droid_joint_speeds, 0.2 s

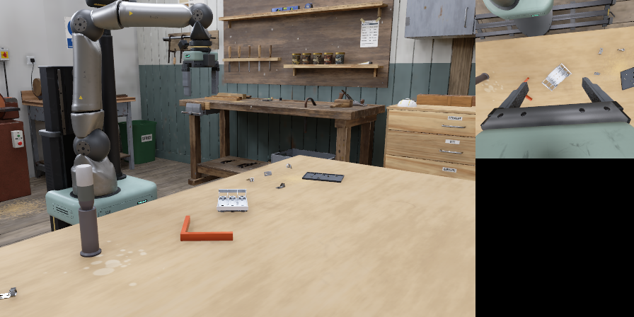R joints -28 -3 4 96 0 87 32, 359 201 351, 0 0 -100, 0 100 0, 110. Torso joints 380. Base. Camera 1296 -757 430, -62 75 -22, 77 64 0

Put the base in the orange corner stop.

[0.04, 0.09, -0.02, 0.10, -0.01, -0.19, 0.17, 0.36, 0.000, 0.000, 0.000, 0.00]
